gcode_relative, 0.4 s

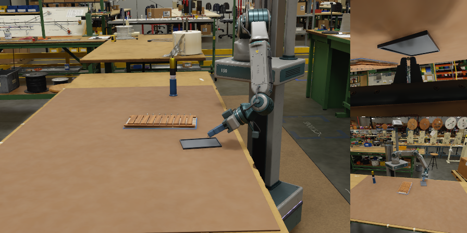R 616 175 42, 34 -76 -56, 92 40 2, 6. Base. Camera 1824 1026 547, -73 -62 -28, -65 76 -2

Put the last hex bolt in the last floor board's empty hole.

G91 G1 X-11.3 Y-71.4 Z18.4 A13.1 B-7.1 C-20.8 S0.1
